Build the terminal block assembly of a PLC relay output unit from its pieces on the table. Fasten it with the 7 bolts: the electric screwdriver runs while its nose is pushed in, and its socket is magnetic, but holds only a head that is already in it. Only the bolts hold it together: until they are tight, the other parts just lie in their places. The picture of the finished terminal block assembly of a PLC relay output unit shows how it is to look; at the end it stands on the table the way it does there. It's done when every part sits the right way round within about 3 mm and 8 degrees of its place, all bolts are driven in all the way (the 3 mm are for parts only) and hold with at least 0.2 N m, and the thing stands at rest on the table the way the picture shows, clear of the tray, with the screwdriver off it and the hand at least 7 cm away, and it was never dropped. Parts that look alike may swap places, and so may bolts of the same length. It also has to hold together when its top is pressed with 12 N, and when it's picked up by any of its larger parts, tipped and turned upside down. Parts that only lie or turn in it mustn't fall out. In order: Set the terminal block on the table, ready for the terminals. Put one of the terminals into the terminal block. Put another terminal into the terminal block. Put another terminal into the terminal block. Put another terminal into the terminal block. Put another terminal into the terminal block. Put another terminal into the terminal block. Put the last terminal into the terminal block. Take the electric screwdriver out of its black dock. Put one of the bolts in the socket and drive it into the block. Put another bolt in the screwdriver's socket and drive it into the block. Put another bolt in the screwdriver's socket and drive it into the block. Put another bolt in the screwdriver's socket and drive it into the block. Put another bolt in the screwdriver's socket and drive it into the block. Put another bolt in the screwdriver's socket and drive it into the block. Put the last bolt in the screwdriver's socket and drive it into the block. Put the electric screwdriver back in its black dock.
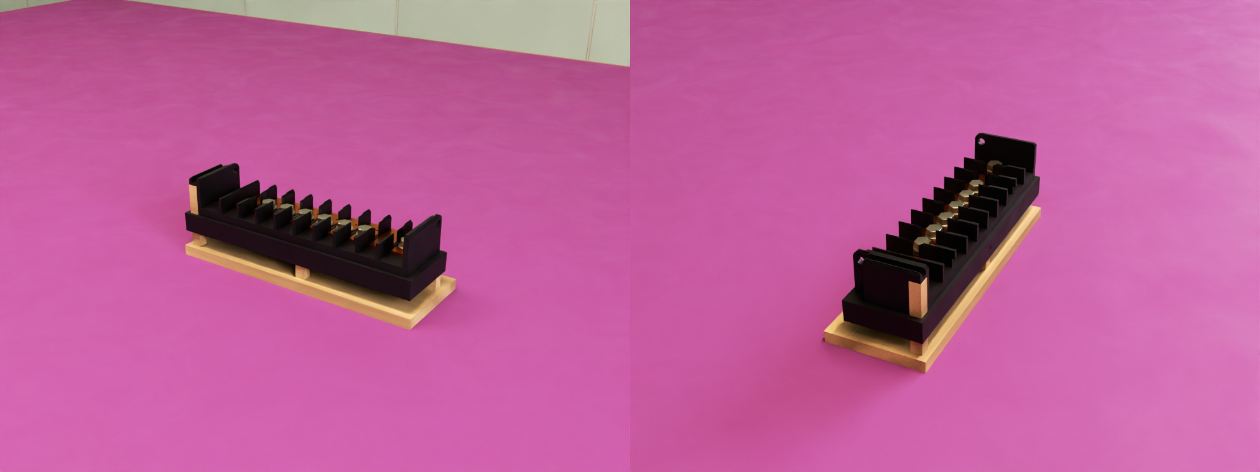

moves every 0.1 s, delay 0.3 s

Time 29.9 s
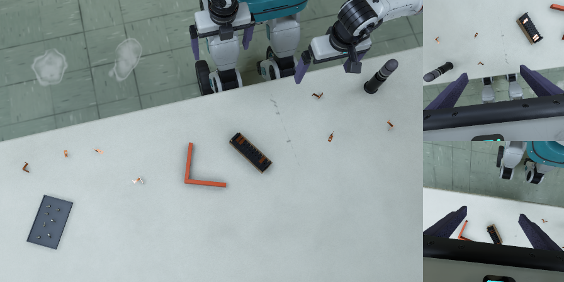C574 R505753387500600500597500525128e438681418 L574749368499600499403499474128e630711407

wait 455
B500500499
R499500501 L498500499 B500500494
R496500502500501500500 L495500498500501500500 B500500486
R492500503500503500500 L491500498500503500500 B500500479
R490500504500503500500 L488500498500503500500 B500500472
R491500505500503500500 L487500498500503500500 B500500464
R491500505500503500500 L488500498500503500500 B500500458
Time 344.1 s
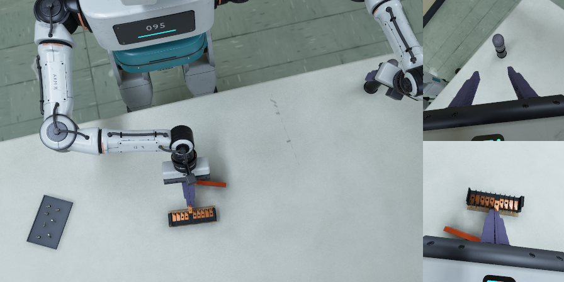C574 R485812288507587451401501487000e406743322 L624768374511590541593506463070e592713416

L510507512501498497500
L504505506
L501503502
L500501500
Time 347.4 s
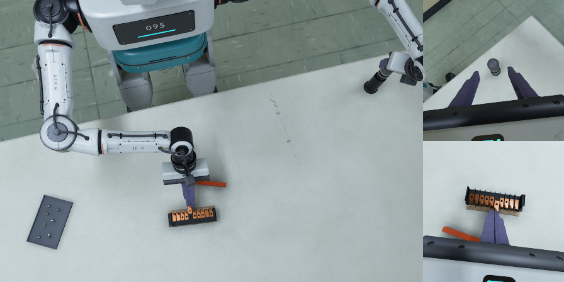C574 R485813288507587451401501487000e406743322 L633770383515589544596499470070e593715422

R500503499
R500503499
R500503500
R500504500
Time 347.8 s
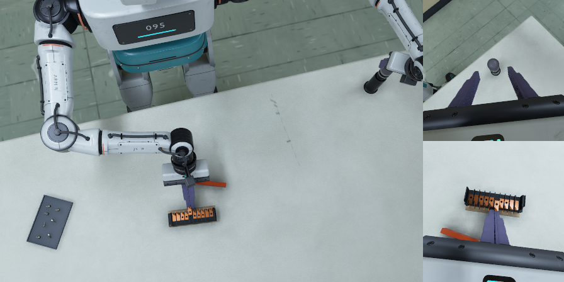C574 R485814287507586450401501487000e406744322 L633770383515589544596499470070e593715422

R500504500
R500504500
R500503499
R500502498
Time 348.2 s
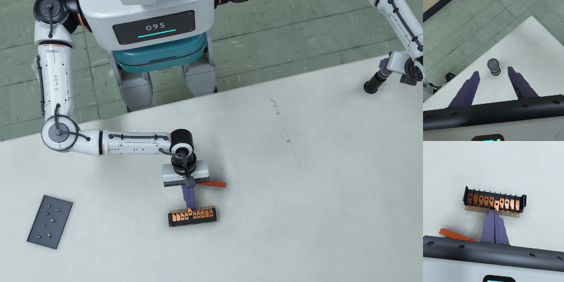C574 R485816287507586450401501487000e406745322 L633770383515589544596499470070e593715422

R500502498
R500501498
hold
R501499499
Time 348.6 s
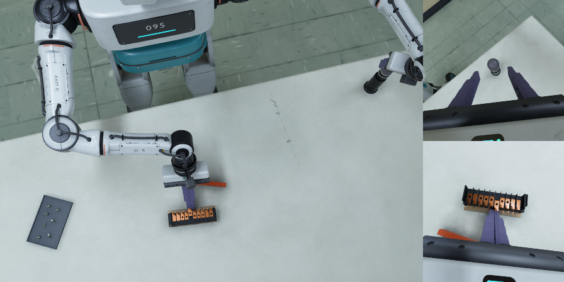C574 R485817287507586450401501487000e406745323 L633770383515589544596499470070e593715422

hold
R501500500500500501514
R500500500500500501507
R500500500500500500500
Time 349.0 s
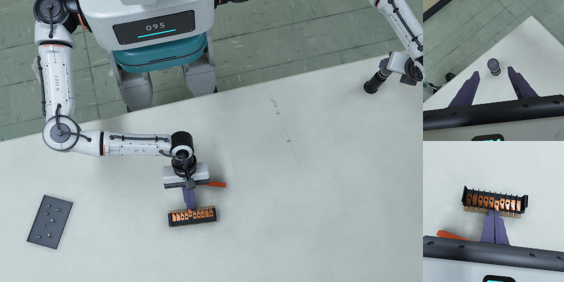C574 R485817286507586450401501487000e407745323 L633770383515589544596499470070e593715422

hold
hold
hold
hold
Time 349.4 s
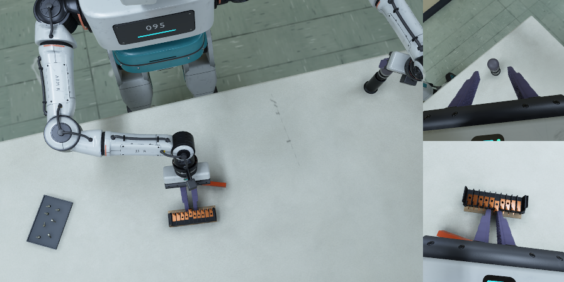C574 R485817286506586450401500487008e407745323 L633770383515589544596499470070e593715422

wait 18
R500500501
R500499502
R499499503
R499499504
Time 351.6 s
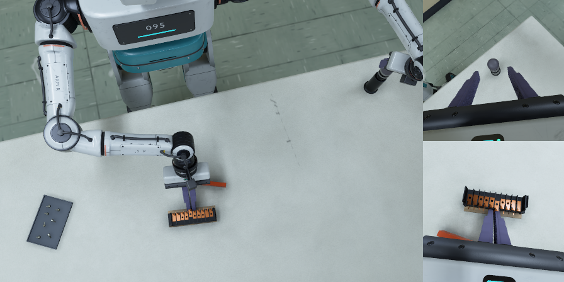C574 R485817286507587450401500487004e407745323 L633770383515589544596499470070e593715422

R500497505
R499495504502500500500
R498495502507500501500
R498497502511500502500
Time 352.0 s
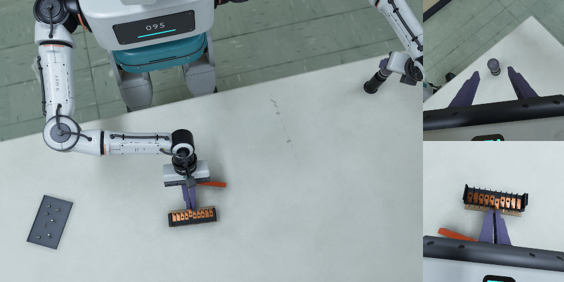C574 R485816288507586450401500487004e407745322 L633770383515589544596499470070e593715422

R498497501514500502500
R498498500516499502495
R499498499514499501500
R500498499510499501500
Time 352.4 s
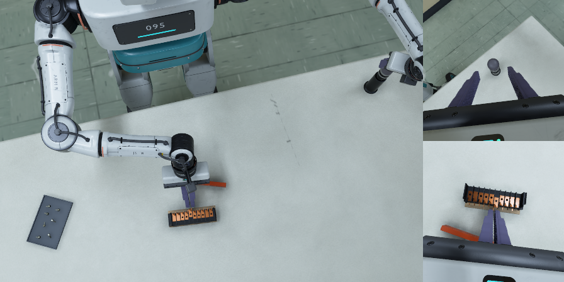C574 R484814289504593464401500487004e407743322 L633770383515589544596499470070e593715422

R500499498505500500500
hold
R500501498500500500500
R500500498
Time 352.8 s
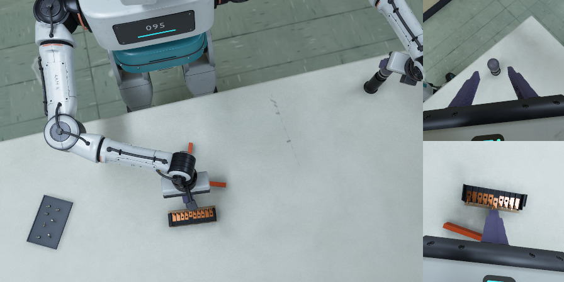C574 R484813288504598479401501486000e409742322 L633770383515589544596499470070e593715422

R501500498
hold
R502500499
R502500499
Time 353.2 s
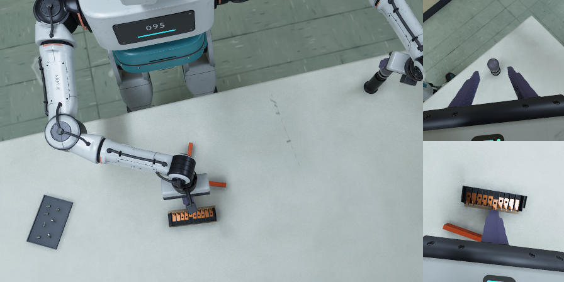C574 R484814287503598479401501486000e410742322 L633770383515589544596499470070e593715422

R501500499
R501500499
R501500498
R501500497
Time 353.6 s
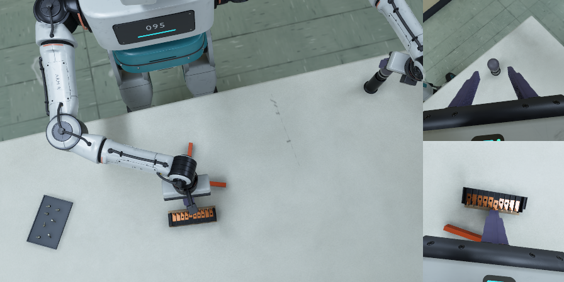C574 R485814287503598479401500486000e410742322 L633770383515589544596499470070e593715422

R501500497
R501500498
R501500498
hold
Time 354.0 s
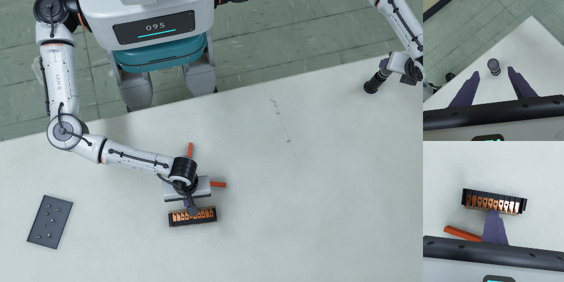C574 R485814286503598479401500486000e411742323 L633770383515589544596499470070e593715422

R501500499
hold
R500499500
R500499502
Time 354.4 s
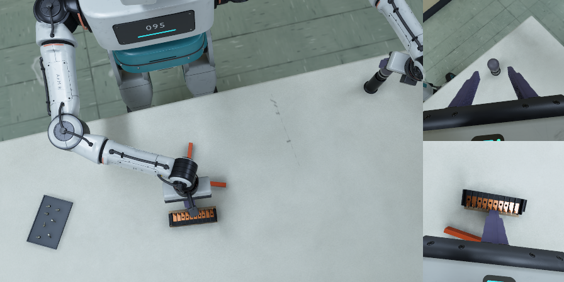C574 R485814285503598479401501486000e411742323 L633770383515589544596499470070e593715422

R499498504
R498496505
R498493505
R499491505
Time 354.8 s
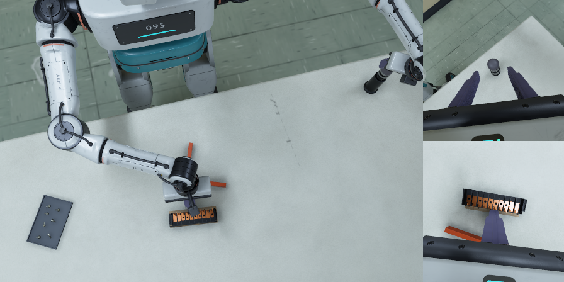C574 R485813287504598479401501486000e411742322 L633770383515589544596499471070e593715422

R499492504
R499494504
R499497502
R499499501
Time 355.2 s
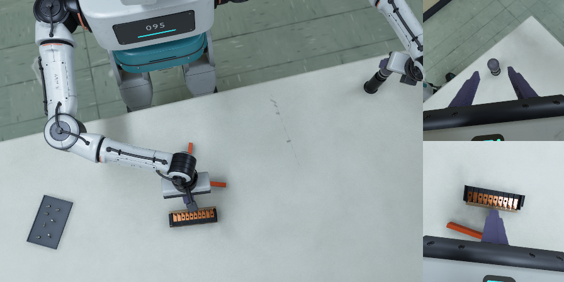C574 R485810288504598479401501486000e409741322 L633770383515589544596499471070e593715422

hold
hold
hold
hold
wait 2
